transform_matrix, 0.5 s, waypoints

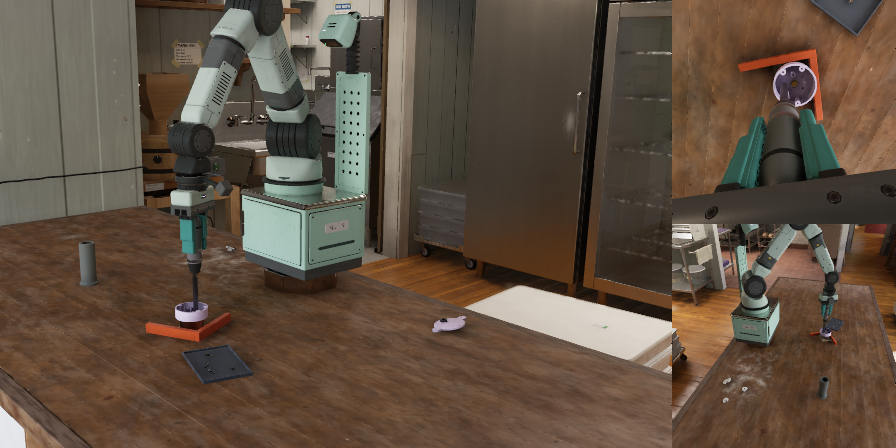R 386 109 187, 1 1 -100, 90 43 1, 31. Camera 1214 1442 597, -66 -71 -23, -74 68 1
matrix: -0.428 0.904 0.007 0.386 0.904 0.428 0.013 0.109 0.009 0.011 -1.000 0.187; gripper: 0.031

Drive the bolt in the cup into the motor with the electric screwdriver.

matrix: -0.428 0.904 0.007 0.386 0.904 0.428 0.014 0.108 0.009 0.012 -1.000 0.180; gripper: 0.000
